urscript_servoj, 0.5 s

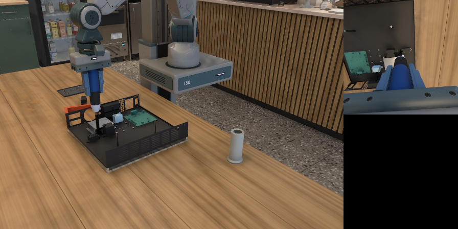R joints 46 40 -34 89 25 59 -88, 269 -524 950, 0 -1 -100, 2 -100 1, 33. Torso joints 505. Base. Camera 1146 -868 1304, -72 54 -43, 59 81 0
servoj([0.7963, 0.6990, -0.5905, 1.5484, 0.4338, 1.0251, -1.5296])
rq_move(179)
set_torso([0.505])
set_base([0.000, 0.000, 0.0000])

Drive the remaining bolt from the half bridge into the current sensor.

servoj([0.7824, 0.6423, -0.6151, 1.5190, 0.3983, 1.1059, -1.4857])
rq_move(203)
set_base([0.000, 0.000, 0.0003])
